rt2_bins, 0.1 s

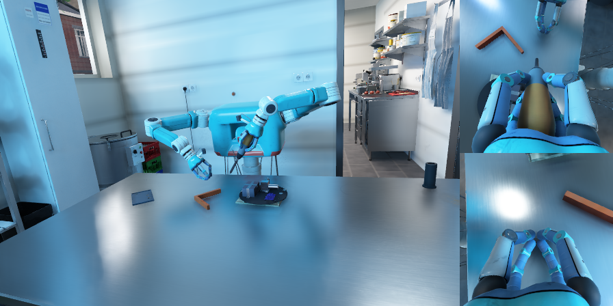R 442 -104 52, 0 62 -78, 56 -65 -51, 9, tips 0 -12 122, 10 0 122, 0 11 122, -11 0 122. L 452 101 203, 3 -55 -83, -57 -70 44, 27, tips 0 22 122, 19 0 122, 0 -18 122, -19 0 122. Base. Camera 1597 447 483, -91 -33 -24, -32 94 -9

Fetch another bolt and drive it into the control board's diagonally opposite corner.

0 136 115 129 120 148 103 223 128 128 128 128 128 128 128 128 128 127 128 129 141 137 134 140 132 141 231 128 128 128 128 128 128 128 128 128 128 128 128 128 128 128
